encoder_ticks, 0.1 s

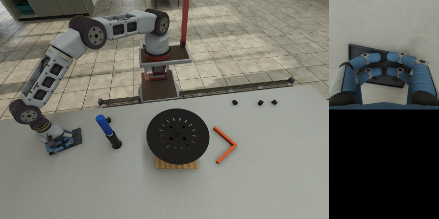R joints 44 71 49 5 60 12, 856 -520 3, 7 4 -100, 51 -86 0, 11, tips 18 -13 130, 18 13 130, -18 13 130, -18 -13 131. Torso joints 380. Base. Camera 1235 -56 672, -62 6 -78, 13 99 -3
2550,2851,2601,2105,2726,2189,11,18,-13,130,18,13,130,-18,13,130,-18,-13,131,380,0,0,2048

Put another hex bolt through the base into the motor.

2551,2852,2601,2105,2726,2189,7,18,-11,130,18,11,129,-18,11,129,-18,-11,130,380,0,0,2048
